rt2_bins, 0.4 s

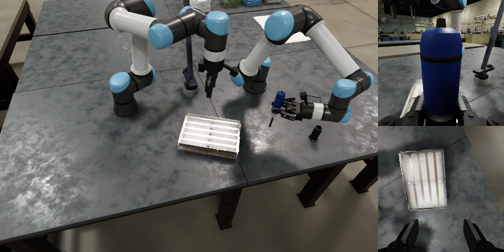R 480 -41 421, -2 -1 -100, 87 -50 -1, 62. L 504 281 265, -50 -86 -10, -86 50 0, 37. Camera 1227 -321 1076, -65 16 -74, 24 97 0

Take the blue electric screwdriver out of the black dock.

0 128 128 128 128 128 128 71 119 54 128 127 128 129 254
